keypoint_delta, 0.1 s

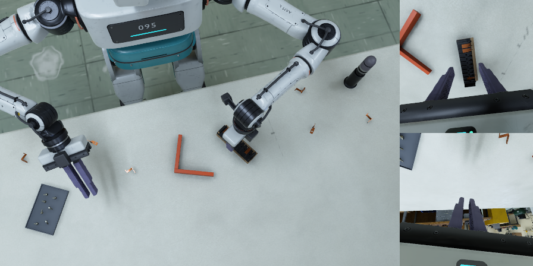R -311 1110 148, 36 66 -66, 93 -19 31, 14. L 132 1199 329, 0 100 0, 70 0 71, 64. Base. Camera 1278, 1 96 28, 100 -1 0

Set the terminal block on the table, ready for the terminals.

R497503504496518519496506503 L500500500497500497503500503 B500500500
